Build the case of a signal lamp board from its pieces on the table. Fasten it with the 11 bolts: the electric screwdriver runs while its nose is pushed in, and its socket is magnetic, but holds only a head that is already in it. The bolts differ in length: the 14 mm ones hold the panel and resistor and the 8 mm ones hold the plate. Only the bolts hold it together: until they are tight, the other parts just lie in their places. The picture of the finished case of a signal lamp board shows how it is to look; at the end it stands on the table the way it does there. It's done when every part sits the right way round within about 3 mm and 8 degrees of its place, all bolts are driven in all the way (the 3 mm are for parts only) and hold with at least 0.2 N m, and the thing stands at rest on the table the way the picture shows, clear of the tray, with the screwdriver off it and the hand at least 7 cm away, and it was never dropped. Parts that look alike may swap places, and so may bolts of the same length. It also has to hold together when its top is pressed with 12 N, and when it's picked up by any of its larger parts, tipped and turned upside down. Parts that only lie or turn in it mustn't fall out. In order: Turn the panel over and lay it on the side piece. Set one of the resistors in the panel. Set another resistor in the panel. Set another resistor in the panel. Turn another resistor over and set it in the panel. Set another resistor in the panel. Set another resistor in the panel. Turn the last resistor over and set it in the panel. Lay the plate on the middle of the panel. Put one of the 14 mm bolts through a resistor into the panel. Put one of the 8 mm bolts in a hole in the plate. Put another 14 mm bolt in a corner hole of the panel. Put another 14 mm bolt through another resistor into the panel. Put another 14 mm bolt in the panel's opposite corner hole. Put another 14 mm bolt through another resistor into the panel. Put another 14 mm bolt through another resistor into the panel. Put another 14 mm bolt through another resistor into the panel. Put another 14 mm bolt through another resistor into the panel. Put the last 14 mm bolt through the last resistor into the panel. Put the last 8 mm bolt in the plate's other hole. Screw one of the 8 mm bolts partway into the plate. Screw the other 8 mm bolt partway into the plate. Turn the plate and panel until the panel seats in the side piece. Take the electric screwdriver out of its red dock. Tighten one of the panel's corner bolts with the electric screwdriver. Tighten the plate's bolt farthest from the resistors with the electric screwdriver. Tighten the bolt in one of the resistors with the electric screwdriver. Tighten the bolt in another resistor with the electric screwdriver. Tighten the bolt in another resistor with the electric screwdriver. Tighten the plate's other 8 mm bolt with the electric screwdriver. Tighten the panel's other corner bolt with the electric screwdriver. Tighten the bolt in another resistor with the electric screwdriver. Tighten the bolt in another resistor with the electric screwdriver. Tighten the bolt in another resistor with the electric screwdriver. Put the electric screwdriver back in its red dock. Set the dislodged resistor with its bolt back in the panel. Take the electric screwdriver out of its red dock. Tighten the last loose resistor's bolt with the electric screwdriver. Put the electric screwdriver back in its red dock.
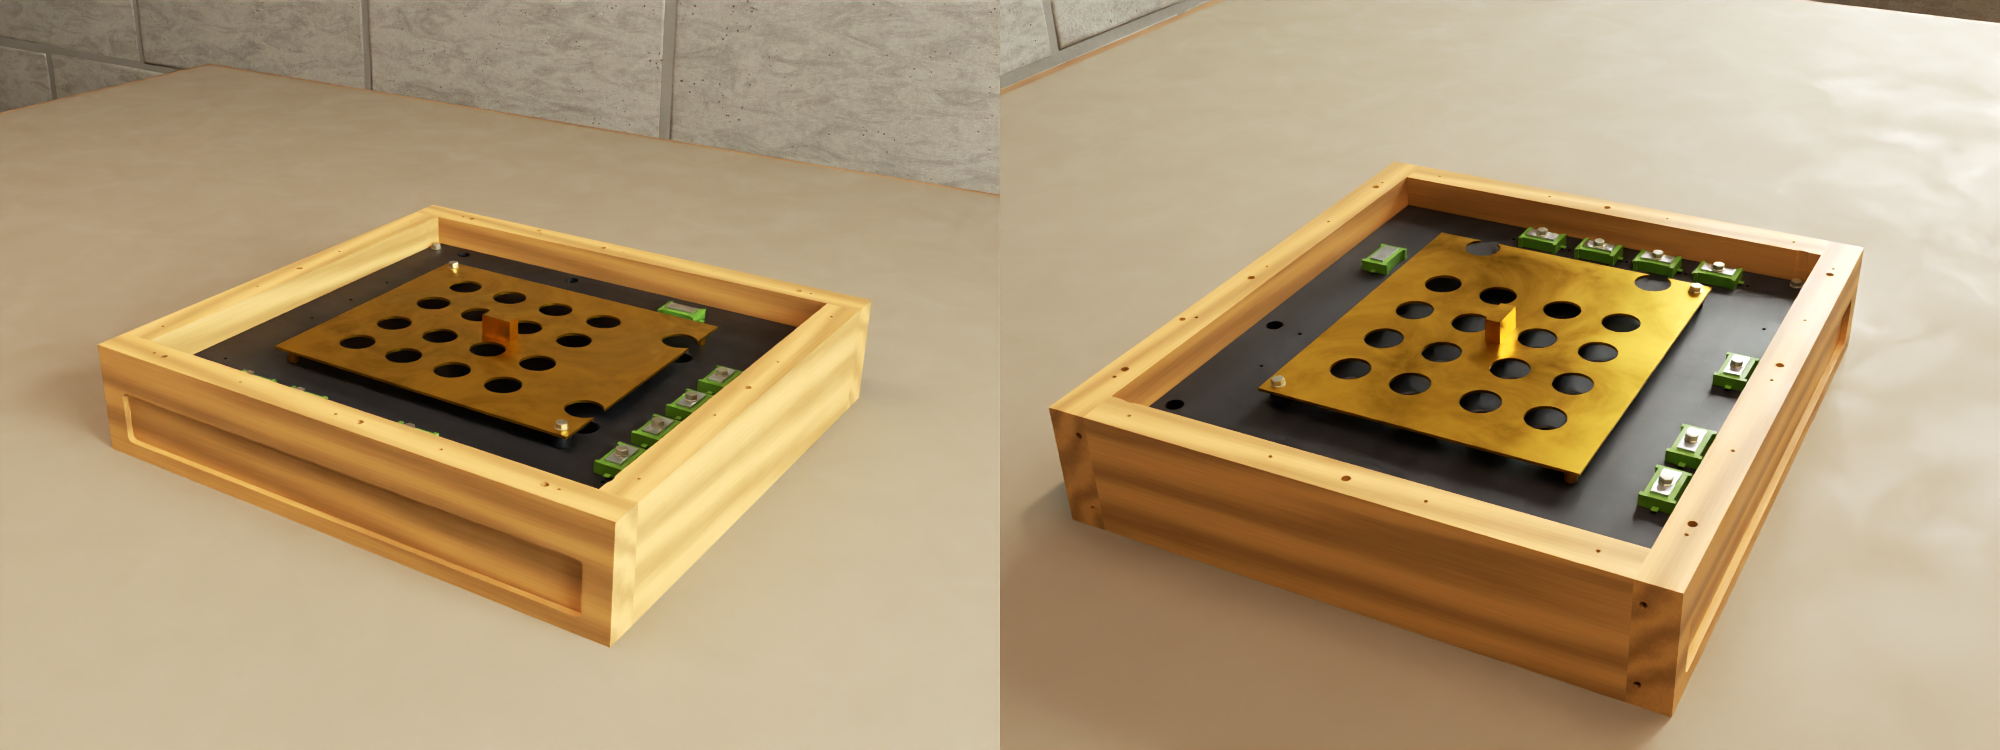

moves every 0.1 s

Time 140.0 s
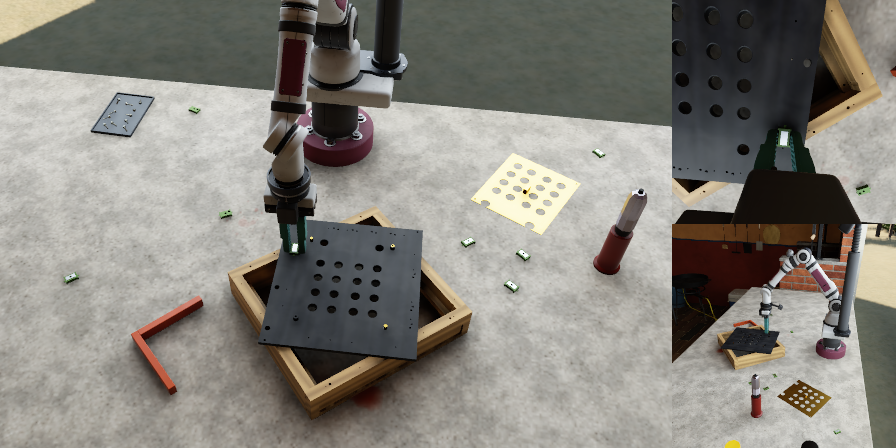C548 R476727437501600501401501511015

R500501500
hold
hold
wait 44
R500501500500500500515
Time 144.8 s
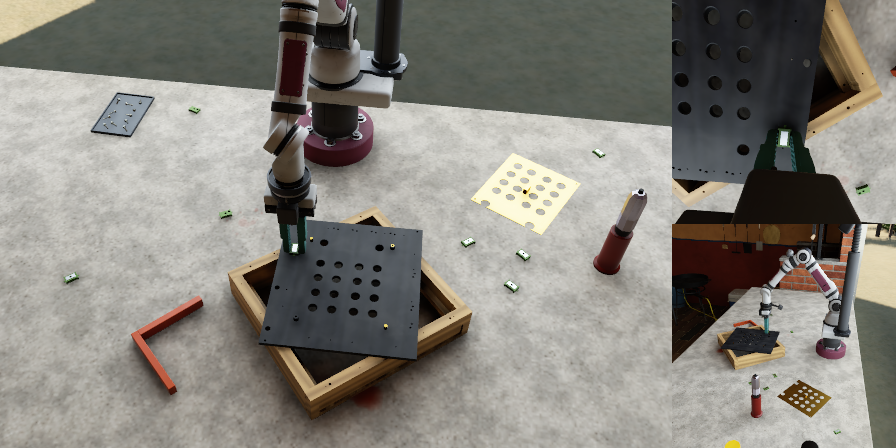C548 R476727437501600501401501511015

R500501500500500500510
hold
hold
R500500500
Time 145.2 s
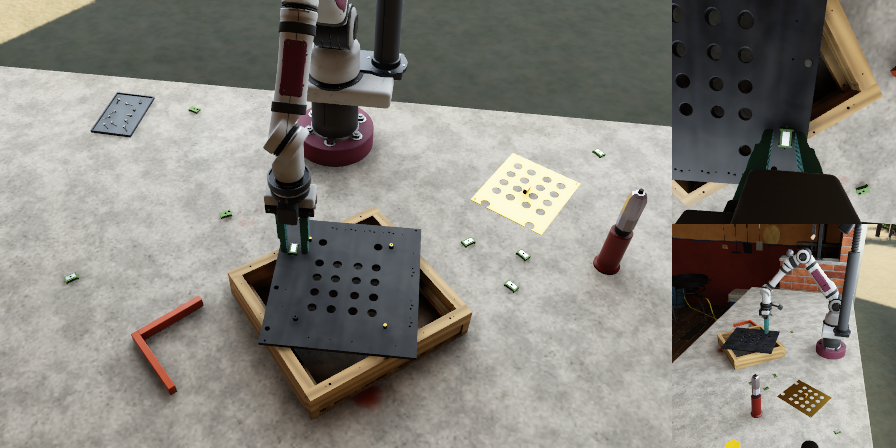C548 R476727437501600501401501511025

R500496500
R499492500
R499489500
R500488500
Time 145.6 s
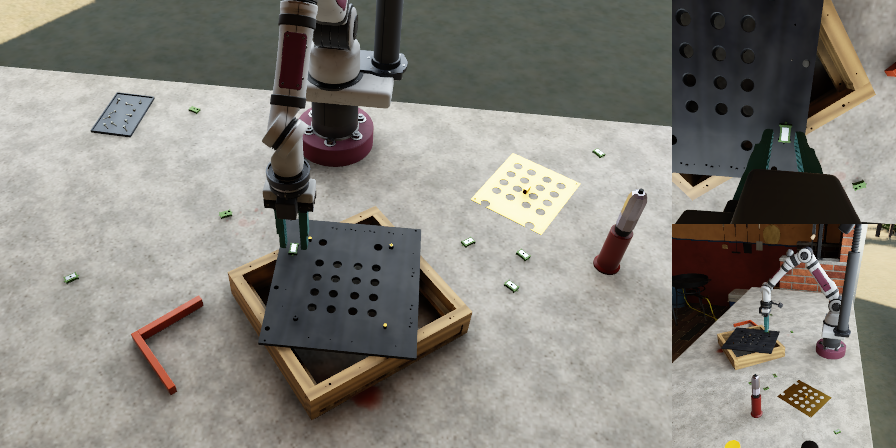C548 R476724437501600501401501511025

R501492500
hold
hold
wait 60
R500497500
